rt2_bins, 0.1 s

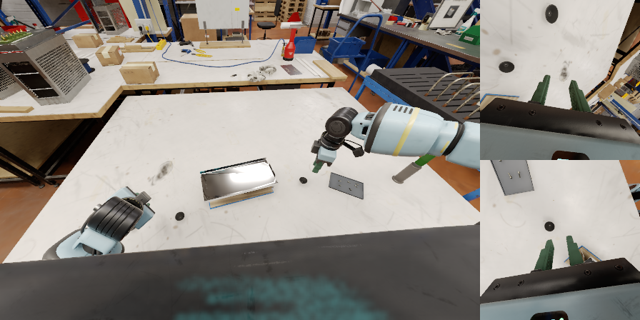R 476 -332 173, 0 0 -100, -90 44 0, 26. L 379 304 172, 58 30 -75, 50 60 63, 38. Base. Camera 112 -6 663, 65 -5 -76, -8 -100 0

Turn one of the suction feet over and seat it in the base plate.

0 128 128 128 128 128 128 196 127 145 128 121 136 133 167 128 128 128
